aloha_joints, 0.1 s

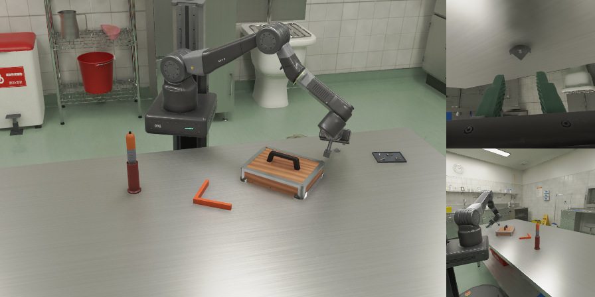R joints -70 73 47 53 74 60, 154 653 52, -74 22 -63, -25 -97 -4, 38. Torso joints 474. Base. Camera 2076 449 1005, -88 -11 -47, -14 99 1
[-1.225, 1.280, 0.823, 0.931, 1.288, 1.056, 0.34, 0.474, 0.000, 0.000, 0.000]

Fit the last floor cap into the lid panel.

[-1.219, 1.299, 0.809, 0.947, 1.303, 1.047, 0.34, 0.474, 0.000, 0.000, 0.000]
